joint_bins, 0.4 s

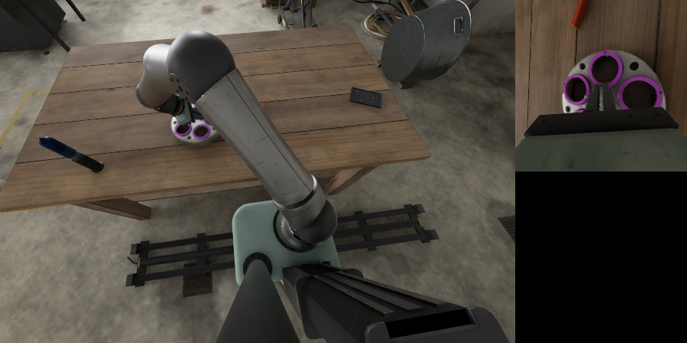R joints -43 42 3 89 -40 60 154, 528 315 60, 34 -41 -85, -94 -15 -30, 6. Torso joints 404. Base. Camera -9 142 632, 40 -5 -91, -13 -99 0

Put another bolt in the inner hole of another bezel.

128 130 128 128 128 127 129 0 128 128 128 128
